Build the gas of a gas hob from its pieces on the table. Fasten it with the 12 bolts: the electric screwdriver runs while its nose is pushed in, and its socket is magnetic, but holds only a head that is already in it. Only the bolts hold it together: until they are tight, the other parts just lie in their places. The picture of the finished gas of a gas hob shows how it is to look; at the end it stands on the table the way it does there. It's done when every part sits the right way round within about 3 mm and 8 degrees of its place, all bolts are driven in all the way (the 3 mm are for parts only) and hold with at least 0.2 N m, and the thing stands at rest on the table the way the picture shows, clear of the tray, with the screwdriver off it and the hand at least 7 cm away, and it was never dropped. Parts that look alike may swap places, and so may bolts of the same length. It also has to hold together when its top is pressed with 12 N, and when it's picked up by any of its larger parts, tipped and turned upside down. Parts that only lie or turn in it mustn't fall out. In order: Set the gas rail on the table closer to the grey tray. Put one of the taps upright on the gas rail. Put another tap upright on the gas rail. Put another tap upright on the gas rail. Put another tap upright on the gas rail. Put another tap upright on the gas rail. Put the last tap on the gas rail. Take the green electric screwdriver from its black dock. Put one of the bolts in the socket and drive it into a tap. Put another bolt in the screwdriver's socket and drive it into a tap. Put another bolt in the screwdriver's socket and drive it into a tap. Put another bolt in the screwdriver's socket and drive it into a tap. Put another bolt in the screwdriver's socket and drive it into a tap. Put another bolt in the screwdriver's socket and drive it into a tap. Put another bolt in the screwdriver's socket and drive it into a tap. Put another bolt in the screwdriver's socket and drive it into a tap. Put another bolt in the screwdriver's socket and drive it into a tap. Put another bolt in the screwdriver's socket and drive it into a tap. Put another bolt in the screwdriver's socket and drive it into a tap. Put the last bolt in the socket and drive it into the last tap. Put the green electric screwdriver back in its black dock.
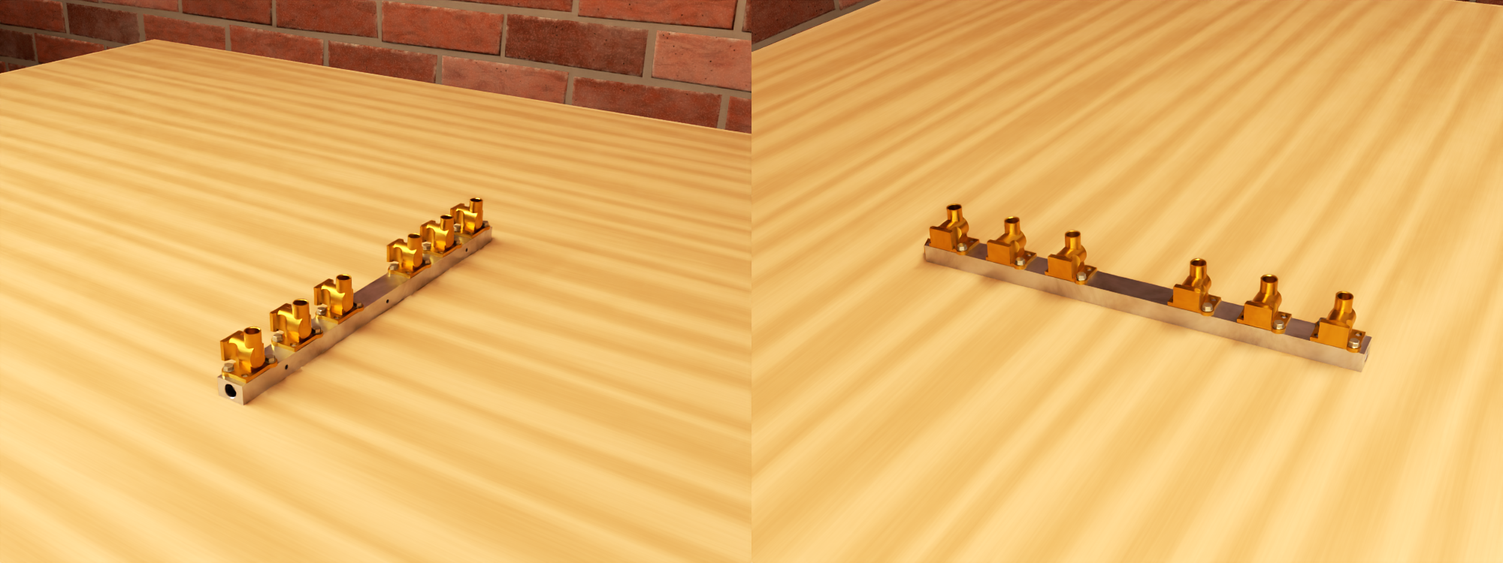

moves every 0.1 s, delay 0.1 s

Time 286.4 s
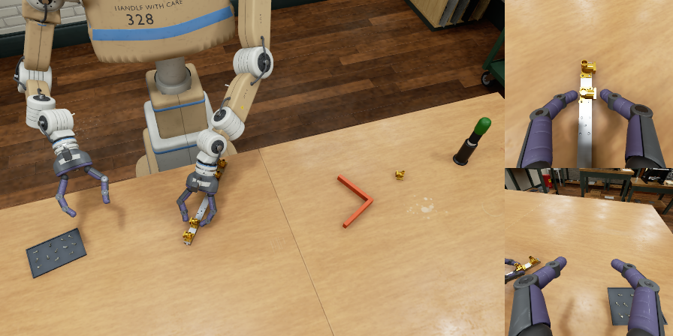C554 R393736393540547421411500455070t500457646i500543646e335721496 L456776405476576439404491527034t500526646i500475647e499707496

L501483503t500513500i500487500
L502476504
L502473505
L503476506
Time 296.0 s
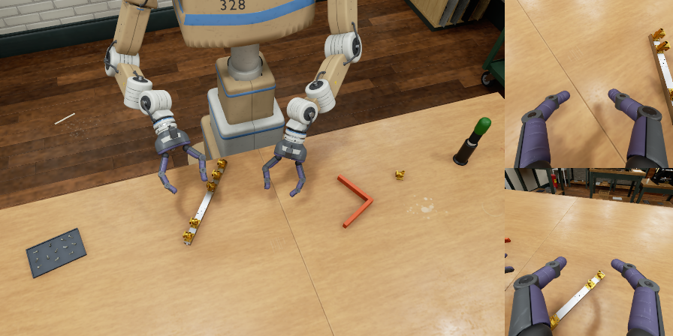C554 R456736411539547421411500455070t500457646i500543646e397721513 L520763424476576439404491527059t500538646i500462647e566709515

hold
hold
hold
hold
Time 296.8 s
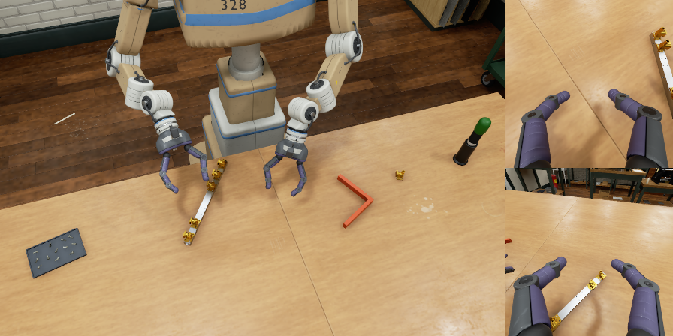C554 R456736411540547421411500455070t500457646i500543646e399721513 L520763424476576439404491527059t500538646i500462647e568709516

hold
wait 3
L505499503
L512500505
L524501508499499500500
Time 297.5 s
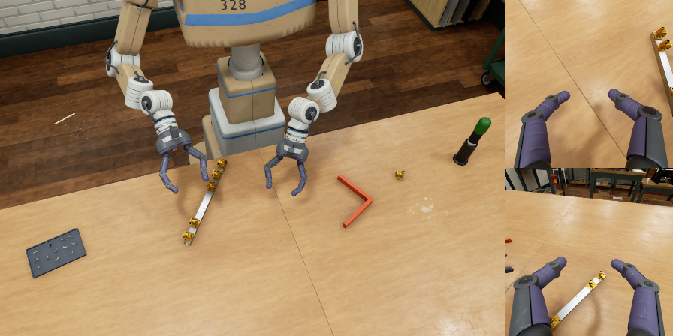C554 R456736411540547421411500455070t500457646i500543646e399721513 L521764424476576439404492527059t500538646i500462647e569709516

L536502511499498499500t500499500i500501500
L545503515499498499500t500498500i500503500
L548503516498498499500t500494500i500509499e533505520
L550504517498498499500t500490499i500514498
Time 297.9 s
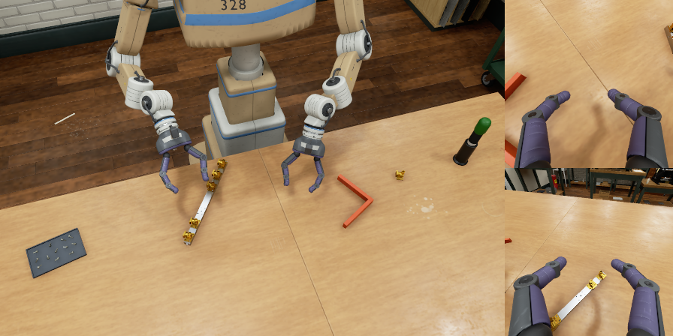C554 R456736411540547421411500455070t500457646i500543646e399721513 L536765429478575438403493525057t500537646i500463647e577712522

L550504517499498499500t500488498i500517497
L550503516499498499500t500488498i500516497
L549504516498498500500t500489498i500513497e529498521
L550504517498498500500t500504502i500492503
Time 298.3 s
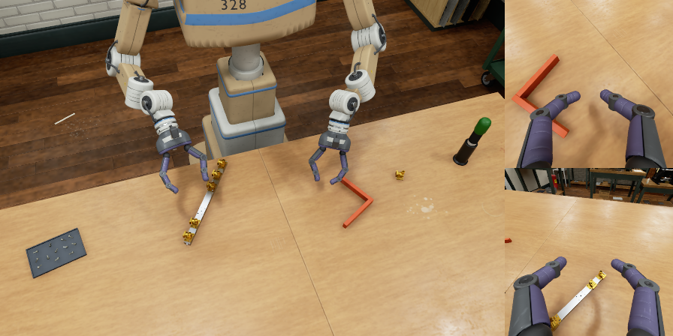C554 R456736411540547421411500455070t500457646i500543646e398721513 L557767435482574436403495522026t500524644i500481644e591714532

L550504517499498499500i500488503
L551504517499498499500
L549503516498498499500
L549503517498498499500
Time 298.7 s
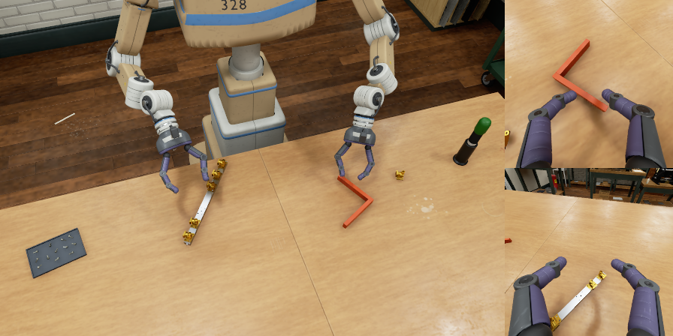C554 R456736411540547421411500455070t500457646i500543646e398721513 L578769441484573434402496519040t500529646i500472646e602712541

L549502516499498499500e520489516
L549503517499498499500
L550503517498498499500
L549504517498498499500
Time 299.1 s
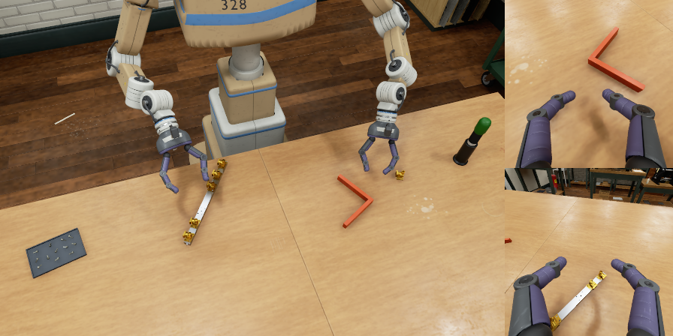C554 R456736411540547421411500455070t500457646i500543646e398721513 L598771447487572432401498517041t500529646i500471646e610708549

L546503515499498499500
L538502512499498499500
L527502508
L515501505
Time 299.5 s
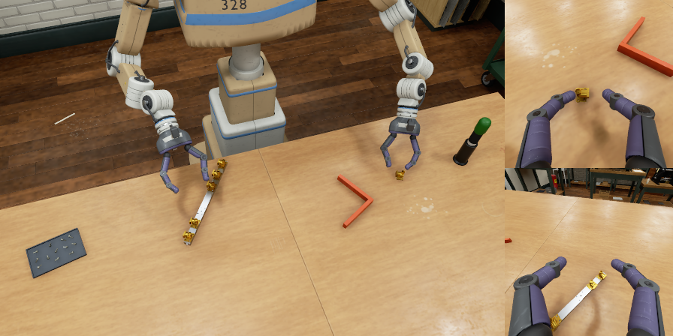C554 R456736411540547421411500455070t500457646i500543646e399721513 L616772453489571430401499514041t500529646i500471646e615705553

hold
hold
L499498501
hold
hold
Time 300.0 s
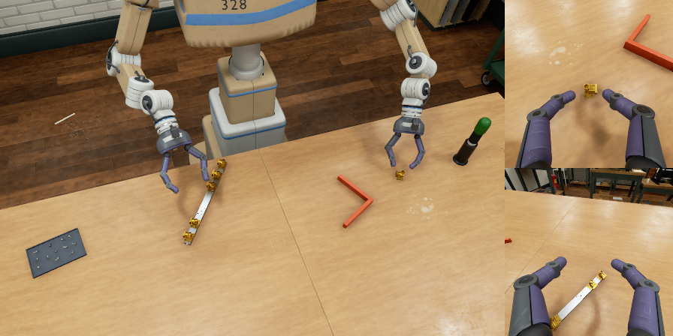C554 R456736411540547421411500455070t500457646i500543646e399721513 L619773453489571430401499514041t500529646i500471646e616704554

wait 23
L499500501
L499501500500501500500
L498503499500503500500
L497505497500503500500
L496507496499503500500
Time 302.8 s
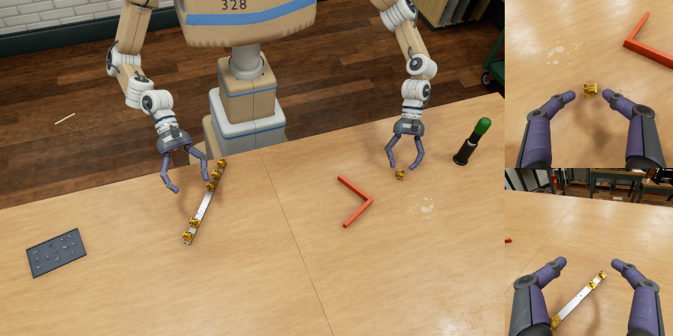C554 R456736411540547421411500455070t500457646i500543646e399721513 L618774453488571430401499517041t500529646i500471646e615704553

L497507495
L498506495500501499500
L498506495
L499504496
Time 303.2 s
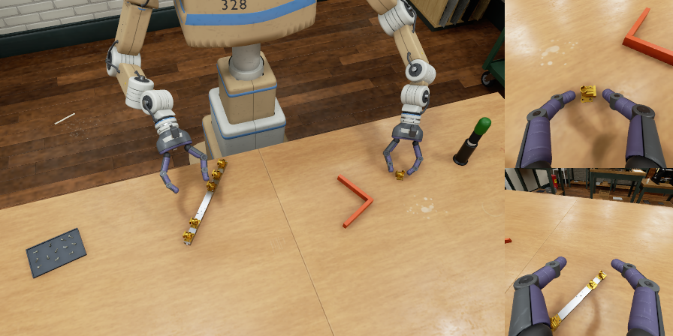C554 R456736411540547421411500455070t500457646i500543646e399721513 L617778450486570430402500519041t500529646i500471646e613705549

L499502497
hold
L499499501500500500500
hold
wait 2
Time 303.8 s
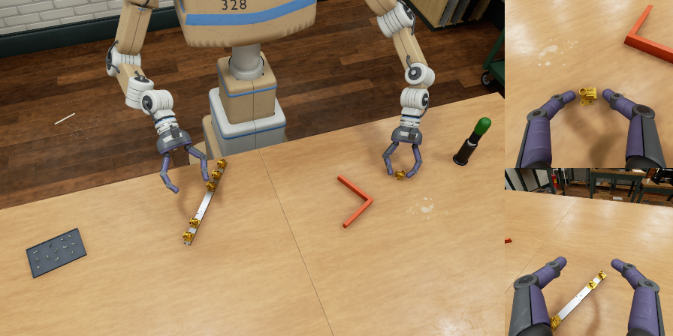C554 R456736411540547421411500455070t500457646i500543646e398721513 L617779449486571430402500519041t500529646i500471646e612705546

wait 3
Lt500496500i500503500
L499498500t500495500i500504500
Lt500495500i500504500
Lt500495500i500504500
L499498501t500495500i500504500
Lt500495500i500504500
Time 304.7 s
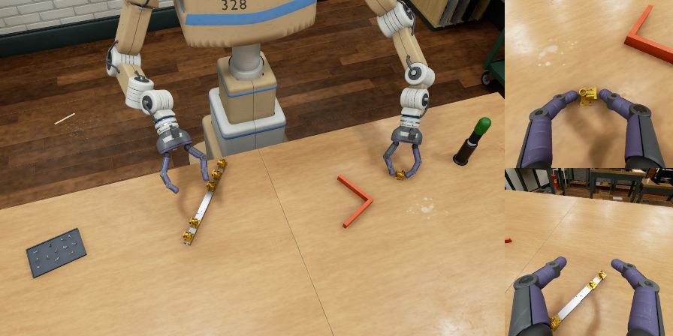C554 R456736411540547421411500455070t500457646i500543646e399721513 L617779449486571430402500519032t500524646i500475646e612705546

L499498501t500495500i500504500
Lt500495500i500504500
Lt500495500i500504500
Lt500498500i500501500
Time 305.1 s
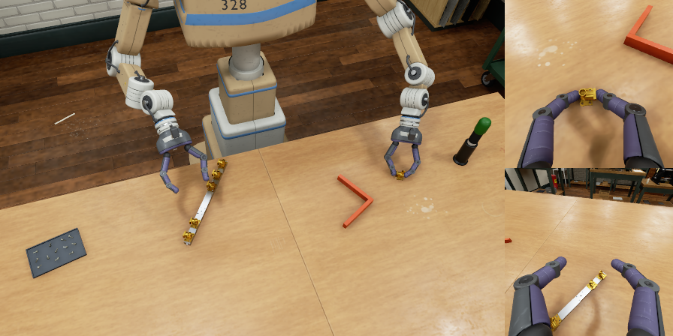C554 R456736411540547421411500455070t500457646i500543646e399721513 L617779449486571430402500519021t500517647i500479647e612705546

Lt500495498i500507498
Lt500491496i500514495
Lt500489495i500517494
Li500516494
Lt500489496i500517494
